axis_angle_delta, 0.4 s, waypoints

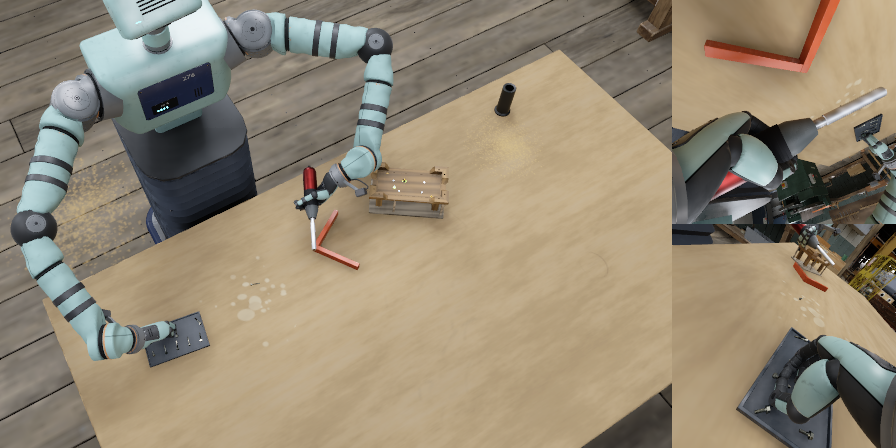R 540 -296 -2, -21 3 -98, 17 99 0, 0, tips 15 34 88, 16 45 90, 5 37 56. L 452 143 122, 1 -99 14, 24 14 96, 0, tips 12 -34 101, 17 -40 102, 4 -37 101. Base. Camera 1260 -231 1492, -44 27 -86, 51 86 0

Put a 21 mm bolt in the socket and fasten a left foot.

right position: -0.1 -0.2 1.0; rotation: -0.85 0.11 -0.52 0.3; thumb: 0.0 0.2 0.0; index: 0.0 -0.2 -0.1; middle: 0.0 0.0 -0.1
left position: 0.0 0.0 0.0; rotation: 0.95 0.30 0.02 0.3; thumb: 0.3 -2.0 -0.9; index: -0.1 1.8 -1.0; middle: 0.0 0.2 -0.2
base: 0.0 -0.1 0.0
